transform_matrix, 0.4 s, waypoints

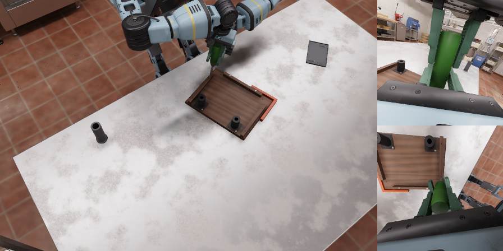R 472 -82 976, -6 -5 -100, -84 -54 8, 33. L 478 -97 940, 53 -85 0, -85 -53 8, 33. Base. Camera 1117 -696 1961, -39 29 -88, 59 81 1
right matrix: 0.546 -0.835 -0.063 0.472 -0.837 -0.544 -0.050 -0.082 0.008 0.080 -0.997 0.976; gripper: 0.033
left matrix: 0.071 -0.845 0.530 0.478 0.040 -0.529 -0.848 -0.097 0.997 0.081 -0.004 0.940; gripper: 0.033
base: 0.000 0.000 0.000

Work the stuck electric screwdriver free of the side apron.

right matrix: 0.541 -0.840 -0.039 0.472 -0.841 -0.540 -0.020 -0.081 -0.004 0.043 -0.999 0.976; gripper: 0.000
left matrix: 0.074 -0.839 0.539 0.479 0.033 -0.538 -0.842 -0.096 0.997 0.080 -0.012 0.942; gripper: 0.000
